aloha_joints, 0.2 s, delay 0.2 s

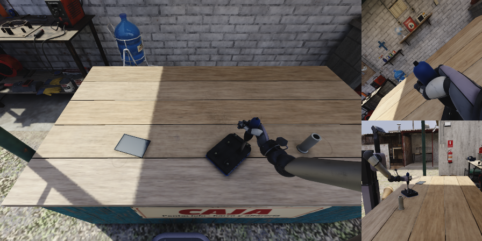R joints 133 66 -1 113 -77 49 85, 509 -235 192, 50 86 -1, 86 -50 -12, 0, tips 12 40 101, 17 38 103, 4 39 102, -9 37 99. Torso joints 755. Base. Head 0 50. Camera 127 -2 664, 64 0 -76, 0 -100 0
[2.327, 1.147, -0.016, 1.971, -1.342, 0.849, 1.492, 0.00, 0.012, 0.040, 0.101, 0.017, 0.038, 0.103, 0.004, 0.039, 0.102, -0.009, 0.037, 0.099, 0.755, 0.000, 0.000, 0.000, -0.001, 0.871]

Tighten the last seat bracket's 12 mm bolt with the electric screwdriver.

[2.299, 1.172, -0.014, 1.972, -1.373, 0.895, 1.483, 0.00, 0.023, 0.062, 0.089, 0.015, 0.016, 0.088, 0.004, 0.034, 0.099, -0.010, 0.037, 0.098, 0.755, 0.000, 0.000, 0.000, 0.000, 0.871]
